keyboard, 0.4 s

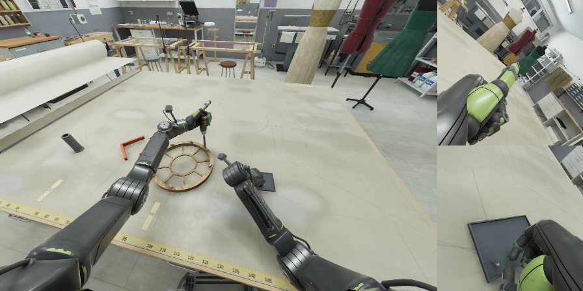R 135 582 331, 2 100 1, 83 -2 56, 2, tips 18 35 106, 18 59 108, 6 43 74, -10 40 66, -21 39 59. L -12 384 552, 98 3 -18, -18 5 -98, 0, tips 65 -95 79, 23 -33 64, 5 -31 65, -11 -30 65, -29 -45 75. Base. Head 0 45. Camera 1365, 0 71 70, 100 0 0

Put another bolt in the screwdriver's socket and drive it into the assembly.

R> x1 L> a1 f6
